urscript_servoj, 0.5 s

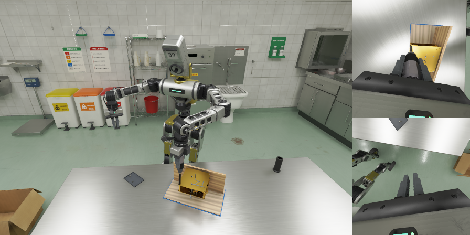R joints 66 58 -54 105 81 -107 -9, 428 -300 1054, -1 0 -100, 77 -64 -1, 12. L joints 93 32 -95 62 95 -86 -66, 574 229 1030, 1 -2 -100, -99 10 -2, 33. Torso joints 486. Base. Camera 1244 522 1650, -81 -38 -44, -42 91 0
servoj([1.1470, 1.0181, -0.9472, 1.8288, 1.4211, -1.8755, -0.1580]) # right
rq_move(228) # right
servoj([1.6148, 0.5506, -1.6642, 1.0775, 1.6529, -1.5033, -1.1532]) # left
rq_move(180) # left
set_torso([0.486])
set_base([0.000, 0.000, 0.0000])

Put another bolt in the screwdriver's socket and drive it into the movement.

servoj([1.1496, 1.0125, -0.9488, 1.8221, 1.4194, -1.8781, -0.1594]) # right
servoj([1.6013, 0.5510, -1.6688, 1.0764, 1.6457, -1.4845, -1.1559]) # left
rq_move(202) # left
